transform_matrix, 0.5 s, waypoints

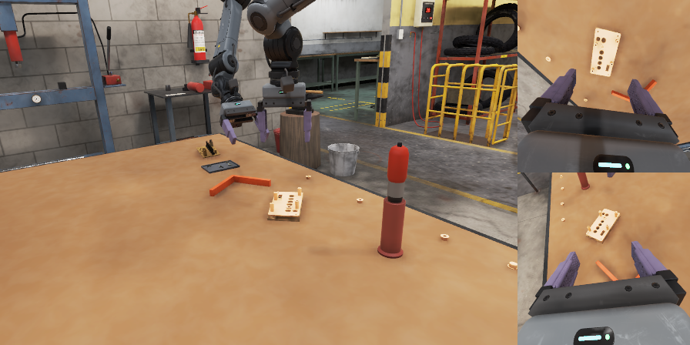R 328 -185 151, 6 82 -58, 100 -6 0, 94. L 340 13 189, 0 0 -100, 76 -65 0, 94. Base. Camera 819 714 400, -47 -82 -33, -86 51 -4
right matrix: 0.034 0.998 0.056 0.328 0.575 -0.065 0.816 -0.185 0.818 0.005 -0.576 0.151; gripper: 0.094
left matrix: 0.650 0.760 -0.003 0.340 0.760 -0.650 -0.003 0.013 -0.004 -0.001 -1.000 0.189; gripper: 0.094
base: 0.000 0.000 0.000

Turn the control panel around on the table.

right matrix: 0.034 0.998 0.057 0.329 0.576 -0.066 0.815 -0.186 0.817 0.005 -0.577 0.134
left matrix: 0.651 0.759 -0.002 0.340 0.759 -0.651 -0.004 0.014 -0.005 0.001 -1.000 0.172
